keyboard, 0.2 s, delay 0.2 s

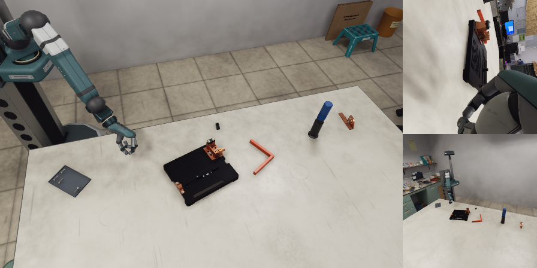R -306 982 722, 1 82 -57, 99 -6 -8, 0, tips 18 40 119, 18 55 119, 6 44 68. Base. Camera 1047, 0 76 65, 100 0 0

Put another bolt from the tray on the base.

> a32 f4 s17 i3 e5 thumb 0 1 0 index 0 1 0 middle 0 0 -3
